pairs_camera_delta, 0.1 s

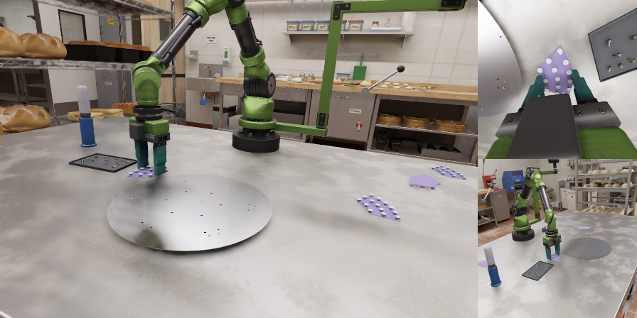R -224 19 723, -4 95 31, -82 -21 54, 56. Camera 263, 5 -95 -30

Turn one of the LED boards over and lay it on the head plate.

position x=+3 y=-13 z=-5 rotation rx=-0.1 ry=+1.2 rz=+0.4 grip=-3
